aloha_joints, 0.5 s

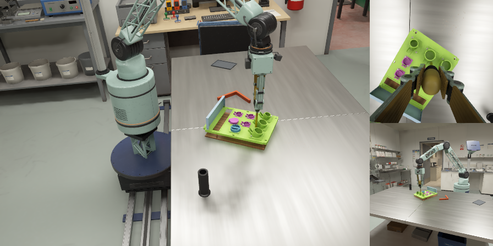R joints 98 40 84 0 57 140, -95 -856 947, 0 0 -100, -85 -53 -1, 34. Torso joints 6. Base. Camera -1257 -1310 1708, 66 49 -57, 55 -83 -9
[1.716, 0.692, 1.462, 0.003, 0.993, 2.437, 0.19, 0.006, 0.000, 0.000, 0.000]

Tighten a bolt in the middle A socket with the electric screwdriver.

[1.717, 0.694, 1.468, 0.004, 0.983, 2.437, 0.14, 0.006, 0.000, 0.000, 0.000]
